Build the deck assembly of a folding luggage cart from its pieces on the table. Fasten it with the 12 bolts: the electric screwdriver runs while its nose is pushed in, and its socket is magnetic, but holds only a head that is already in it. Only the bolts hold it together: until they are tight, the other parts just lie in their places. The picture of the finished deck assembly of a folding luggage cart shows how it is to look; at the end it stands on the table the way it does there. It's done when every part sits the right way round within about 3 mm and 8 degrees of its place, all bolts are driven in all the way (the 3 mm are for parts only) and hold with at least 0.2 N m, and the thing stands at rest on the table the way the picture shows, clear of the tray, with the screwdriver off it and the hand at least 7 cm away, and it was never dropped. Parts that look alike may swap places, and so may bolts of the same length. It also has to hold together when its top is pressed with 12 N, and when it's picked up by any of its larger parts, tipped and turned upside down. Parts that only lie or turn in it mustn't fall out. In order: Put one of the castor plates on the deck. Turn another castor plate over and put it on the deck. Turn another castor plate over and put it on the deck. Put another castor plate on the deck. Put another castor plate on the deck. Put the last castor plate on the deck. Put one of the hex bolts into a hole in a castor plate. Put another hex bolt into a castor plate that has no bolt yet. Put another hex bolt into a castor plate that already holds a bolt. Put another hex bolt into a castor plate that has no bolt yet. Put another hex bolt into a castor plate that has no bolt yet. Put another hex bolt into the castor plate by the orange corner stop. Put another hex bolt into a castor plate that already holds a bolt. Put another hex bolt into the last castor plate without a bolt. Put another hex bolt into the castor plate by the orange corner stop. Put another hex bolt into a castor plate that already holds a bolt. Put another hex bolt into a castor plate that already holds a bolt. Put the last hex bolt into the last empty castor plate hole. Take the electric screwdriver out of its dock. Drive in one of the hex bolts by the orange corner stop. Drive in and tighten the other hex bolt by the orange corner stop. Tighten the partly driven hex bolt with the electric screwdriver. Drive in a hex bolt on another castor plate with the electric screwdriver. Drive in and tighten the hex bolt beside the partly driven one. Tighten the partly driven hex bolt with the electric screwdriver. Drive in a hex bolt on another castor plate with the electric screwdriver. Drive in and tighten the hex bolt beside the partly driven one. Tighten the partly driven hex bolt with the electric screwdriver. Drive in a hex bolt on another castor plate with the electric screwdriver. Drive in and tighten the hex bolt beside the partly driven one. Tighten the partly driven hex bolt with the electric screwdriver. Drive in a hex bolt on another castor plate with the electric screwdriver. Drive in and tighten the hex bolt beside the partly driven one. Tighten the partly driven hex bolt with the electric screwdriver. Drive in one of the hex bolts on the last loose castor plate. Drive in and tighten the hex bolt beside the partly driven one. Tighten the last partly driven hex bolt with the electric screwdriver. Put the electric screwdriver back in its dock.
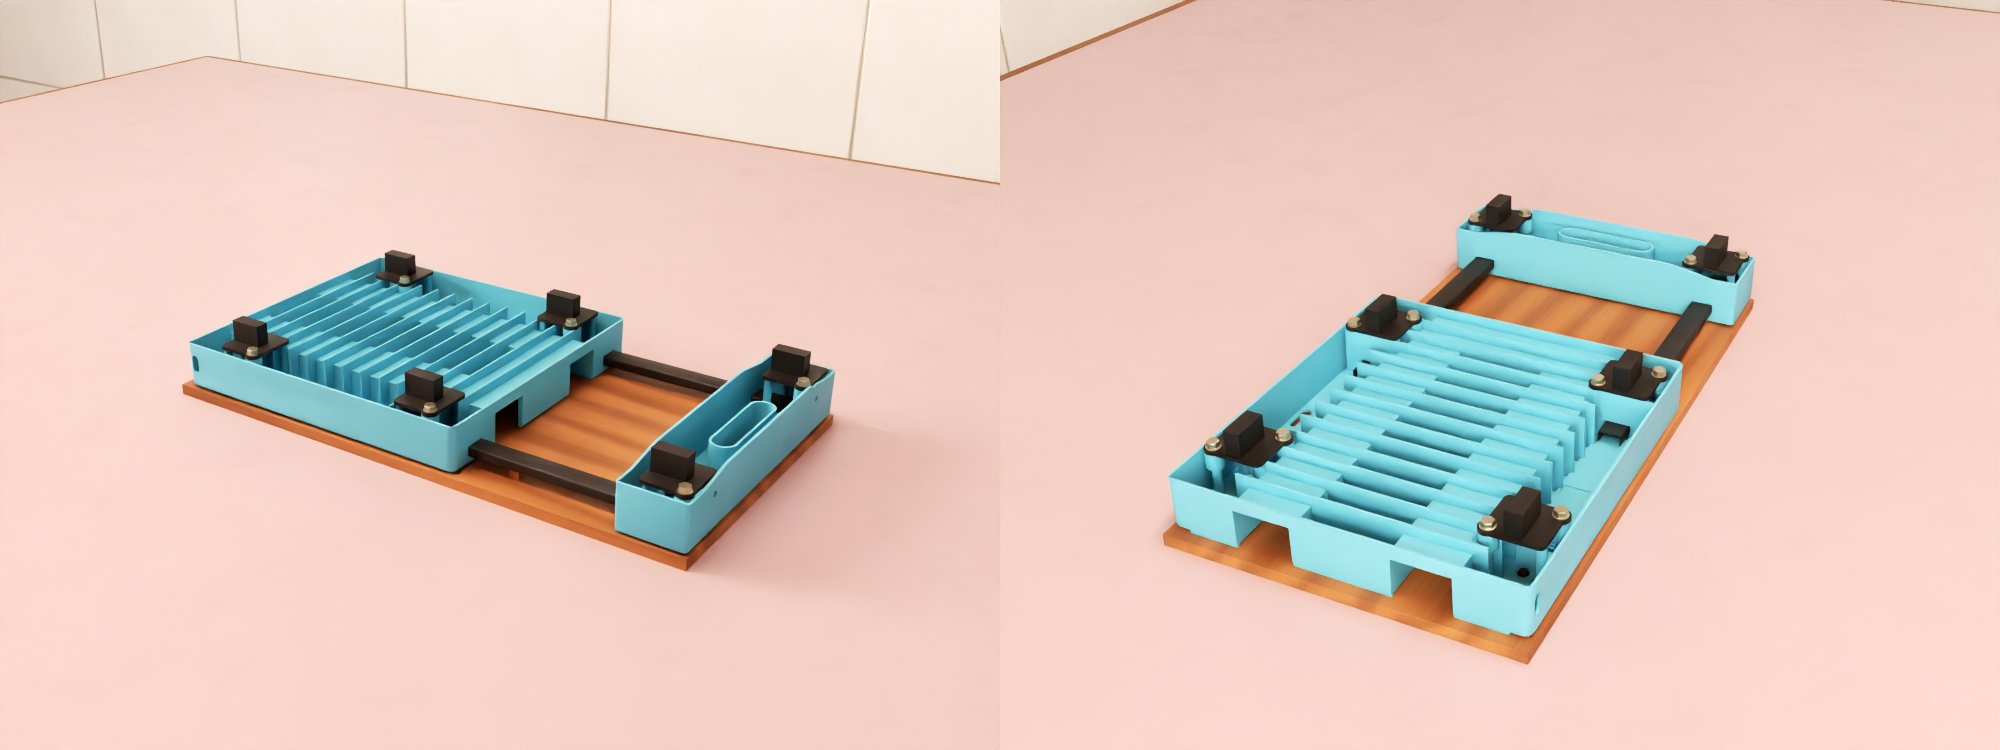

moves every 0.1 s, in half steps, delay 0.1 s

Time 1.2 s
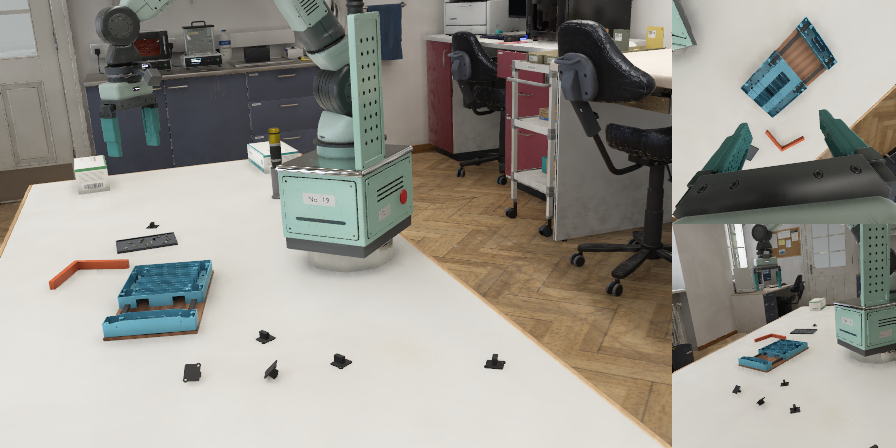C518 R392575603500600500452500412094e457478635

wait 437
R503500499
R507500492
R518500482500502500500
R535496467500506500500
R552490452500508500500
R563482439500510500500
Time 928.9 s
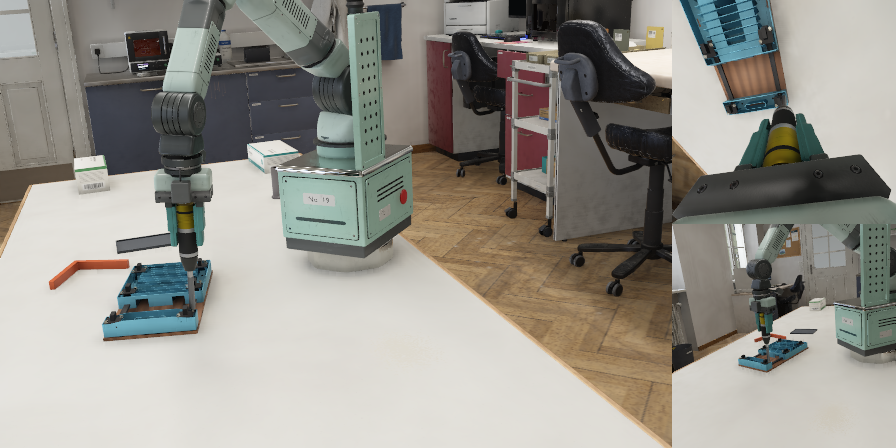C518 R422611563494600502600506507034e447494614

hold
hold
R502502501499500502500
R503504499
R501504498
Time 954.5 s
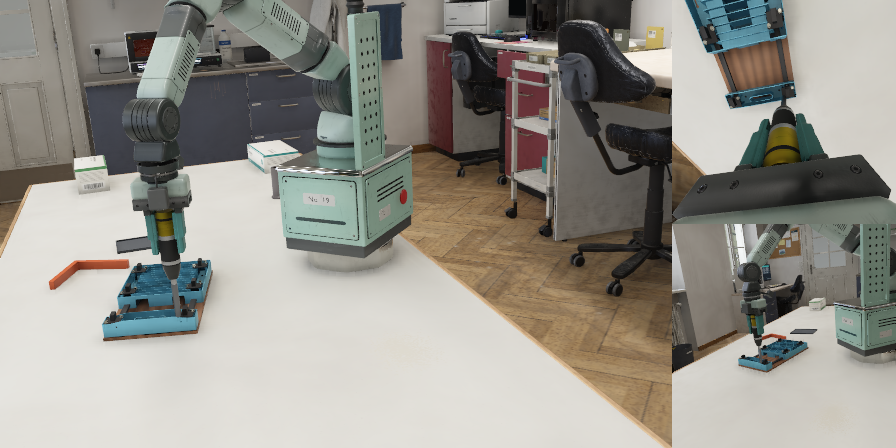C518 R414613559500600500600500507034e439500615

R500506500
hold
hold
R500506500
hold
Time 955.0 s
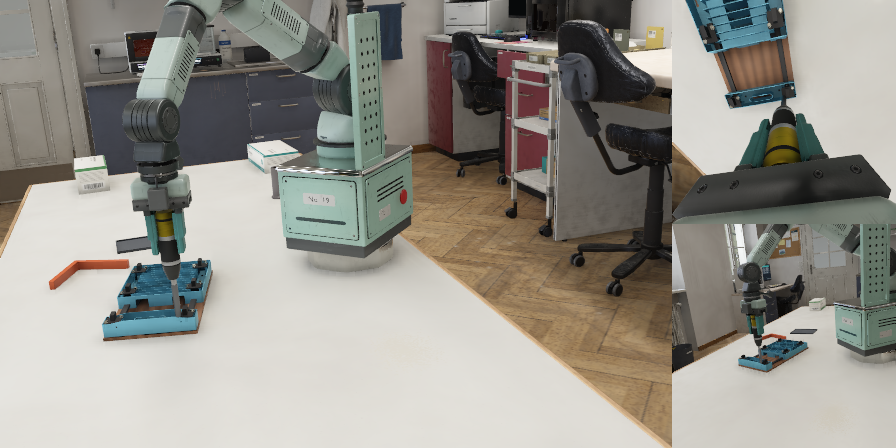C518 R414613559500600500600500508034e439500615

hold
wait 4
R500504500
R500500500
R502498501
R502498501
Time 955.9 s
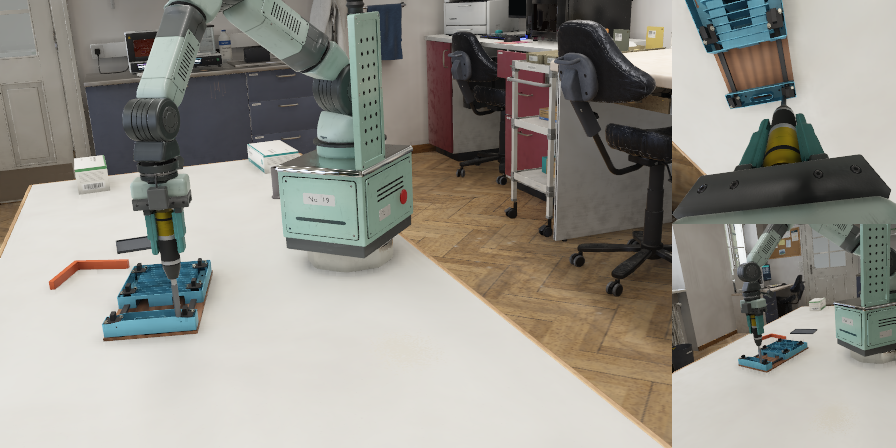C518 R414613559500600500600500507034e439500615

hold
hold
hold
hold
hold
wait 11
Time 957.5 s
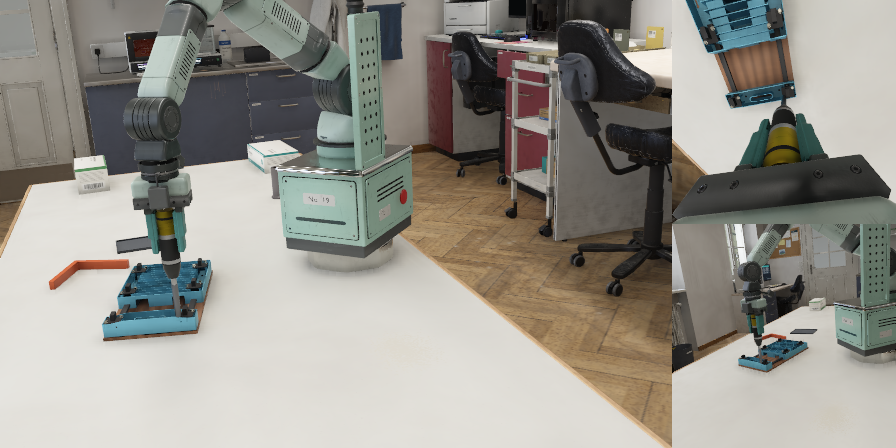C518 R414613559500600499600500507034e439500615

hold
R498500499
R496500500499500497500
R491500501499500493500
R485500500498500488500
R480502501498502484500
R478502502498502484500
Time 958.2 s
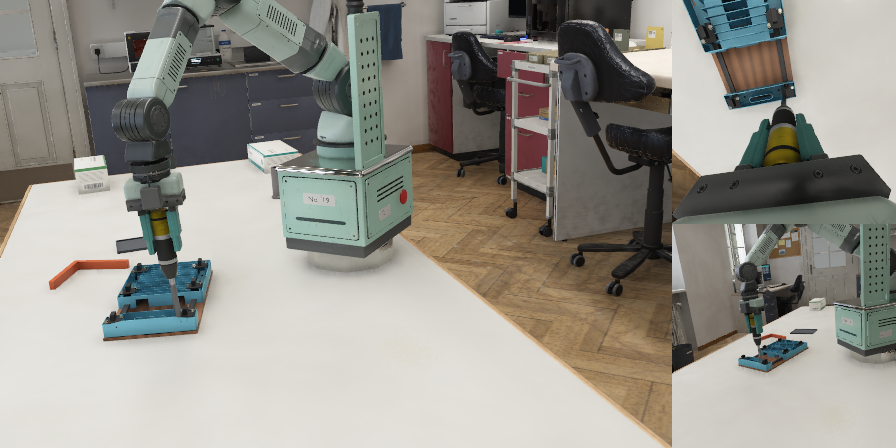C518 R412613559507600499600493507034e436502617

R476504501499500482500
R476504501499500482500
R475504503496500483500
R477506504496500483500
R475508503497500481500
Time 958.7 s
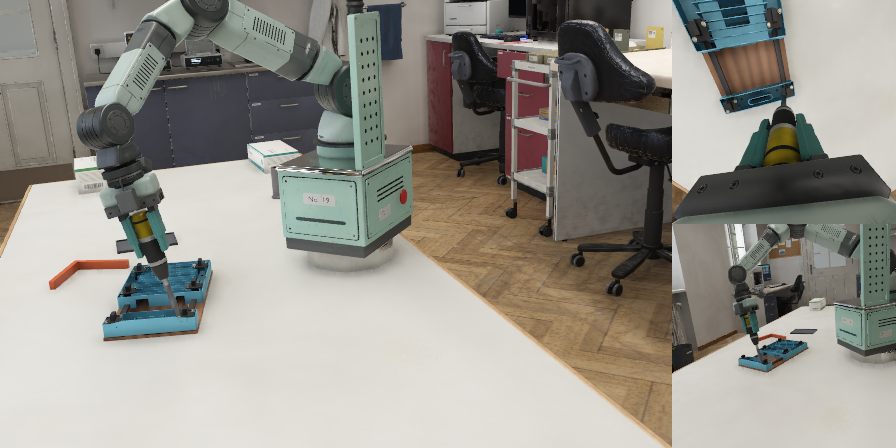C518 R406614560525597497597475507034e426511621

R476508501499500482500
R478508502498500484500
R478508502498500484500
R478508502498500484500
R478506502498500484500
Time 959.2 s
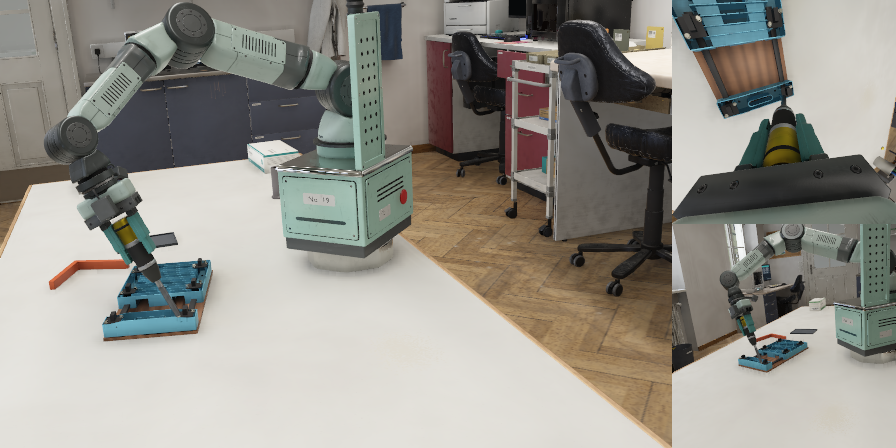C518 R400615560543590495590458508034e418524622

R482500501499500487500
R490490504499500491500
R496484509
R501478520501500503500
R505478530502500505500
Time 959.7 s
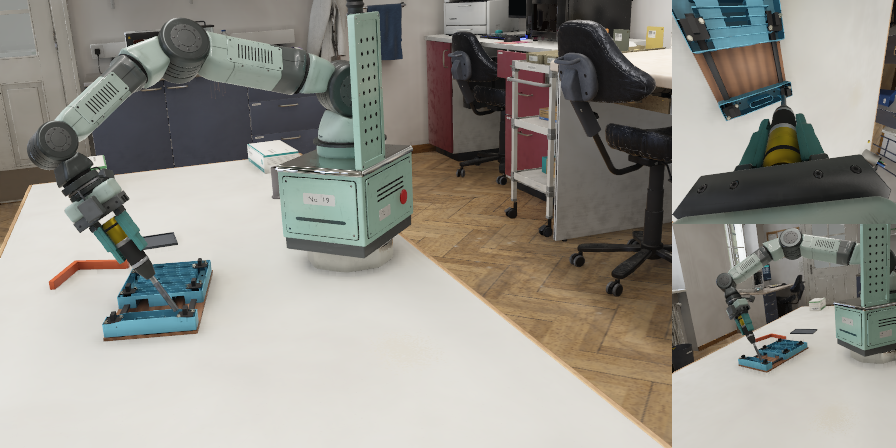C518 R397614562550586494587451508034e416531623

R514478540501502513500
R522482546503502520500
R528482548502500527500
R530484549503500529500
R532486550504500532500
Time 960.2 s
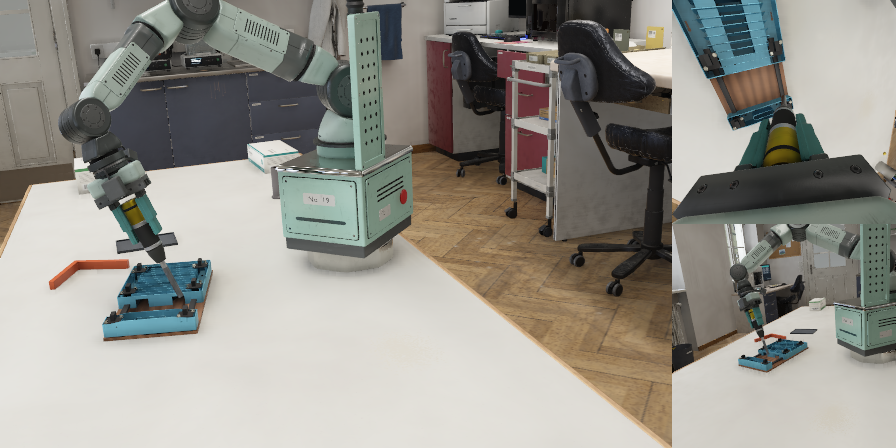C518 R402610573534594495594466507034e421513631

R532490550504500532500
R531492547503500529500
R531492547503500529500
R525496545503500525500
R516500541501500518500
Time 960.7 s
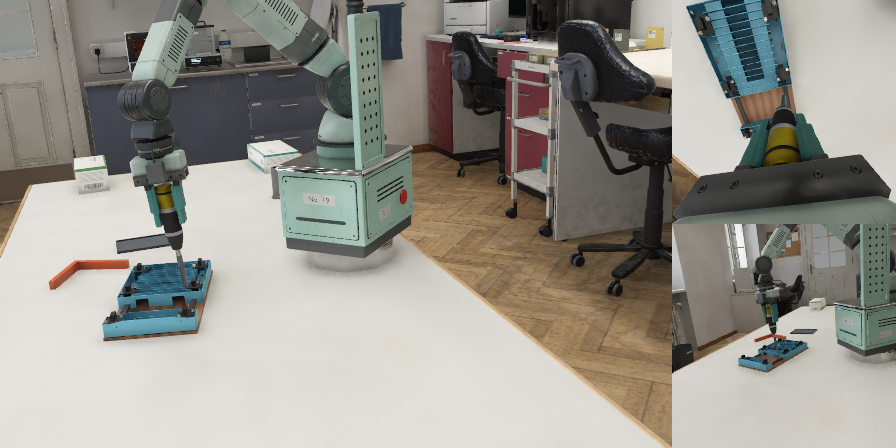C518 R411608586506600498600494506034e436492635

R507500531
R500498515501498503500
hold
hold
R500500500
hold
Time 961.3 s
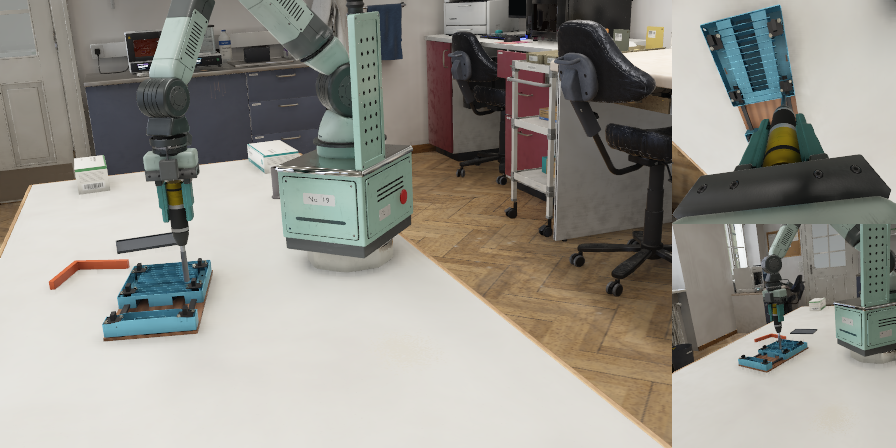C518 R412608591500600499600500507034e442488636

hold
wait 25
R498498506498502499500
R494498515494502498500
R491502529487500495500
R487504538480500492500
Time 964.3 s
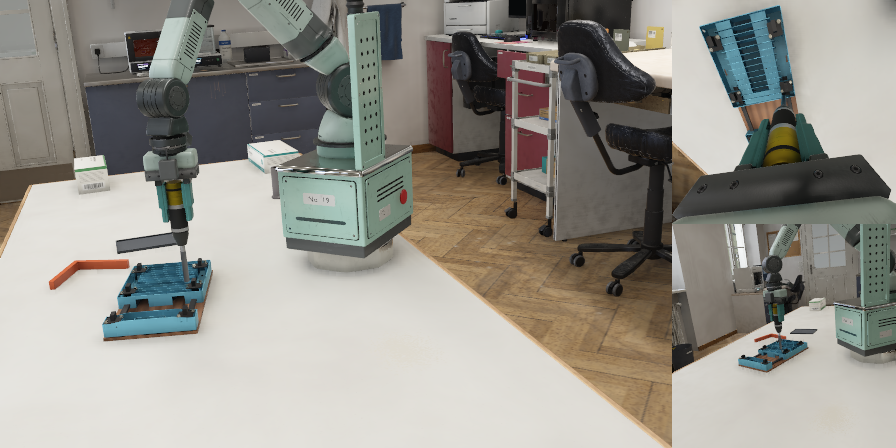C518 R411608592501600497600499506034e441488638

R485506543474500490500
R483508543472500489500
R487508532478500491500
R492508520483500493500
R496506509
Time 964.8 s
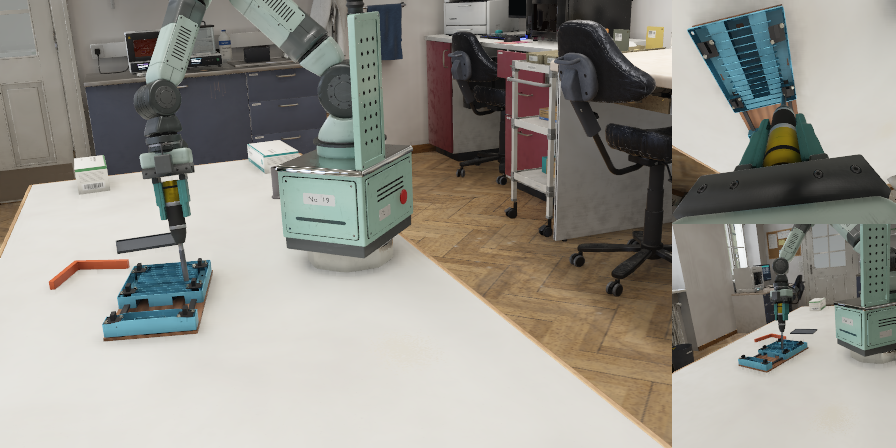C518 R408611602509597476599492507034e434491659

R499502502
hold
hold
hold
R500500500
hold
